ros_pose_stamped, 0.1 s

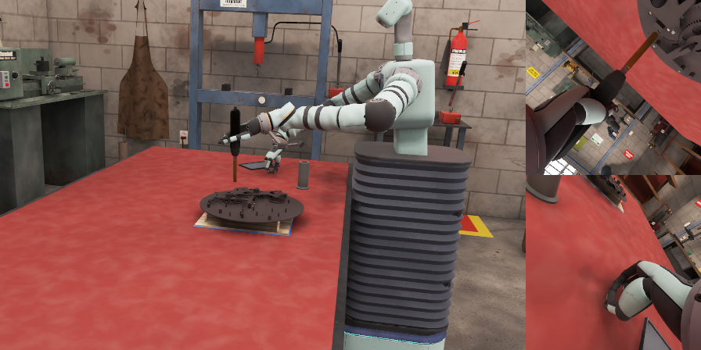R 500 -20 2, 0 -1 -100, 56 83 -1, 0, tips 15 35 90, 16 45 91, 5 38 53. L 566 512 228, 51 84 -17, -81 54 24, 0, tips 20 -59 96, 16 -62 105, 4 -33 103. Base. Camera 225 1936 501, 15 -96 -25, -98 -17 5
right_pose: {position: {x: 0.5002, y: -0.0196, z: 0.0020}, orientation: {x: -0.293, y: -0.956, z: 0.003, w: 0.000}}
right_gripper: {position: 0.0000}
right_thumb: {thumb_x: 0.0155, thumb_y: 0.0348, thumb_z: 0.0899}
right_index: {index_x: 0.0162, index_y: 0.0449, index_z: 0.0907}
right_middle: {middle_x: 0.0053, middle_y: 0.0380, middle_z: 0.0529}
left_pose: {position: {x: 0.5664, y: 0.5122, z: 0.2281}, orientation: {x: -0.292, y: 0.708, z: 0.383, w: 0.517}}
left_gripper: {position: 0.0000}
left_thumb: {thumb_x: 0.0199, thumb_y: -0.0587, thumb_z: 0.0962}
left_index: {index_x: 0.0165, index_y: -0.0616, index_z: 0.1049}
left_middle: {middle_x: 0.0042, middle_y: -0.0327, middle_z: 0.1026}
base: {forward: 0.0000, left: 0.0000, turn_left: 0.000}

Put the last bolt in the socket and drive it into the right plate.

right_pose: {position: {x: 0.5012, y: -0.0198, z: -0.0006}, orientation: {x: -0.293, y: -0.956, z: 0.003, w: 0.000}}
right_thumb: {thumb_x: 0.0161, thumb_y: 0.0394, thumb_z: 0.0876}
right_index: {index_x: 0.0168, index_y: 0.0408, index_z: 0.0884}
right_middle: {middle_x: 0.0053, middle_y: 0.0380, middle_z: 0.0528}
left_pose: {position: {x: 0.5681, y: 0.4907, z: 0.2264}, orientation: {x: -0.284, y: 0.727, z: 0.359, w: 0.512}}
left_thumb: {thumb_x: 0.0210, thumb_y: -0.0719, thumb_z: 0.0862}
left_index: {index_x: 0.0168, index_y: -0.0481, index_z: 0.1015}
left_middle: {middle_x: 0.0042, middle_y: -0.0311, middle_z: 0.1014}
base: {forward: 0.0000, left: -0.0002, turn_left: 0.000}
